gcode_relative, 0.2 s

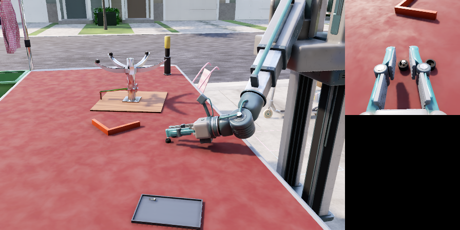R 600 265 41, 84 -48 -25, -51 -85 -9, 20. Base. Camera 783 1169 456, -19 -91 -36, -98 20 0

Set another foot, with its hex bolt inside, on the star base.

G91 G1 X-0.4 Y0.0 Z0.4
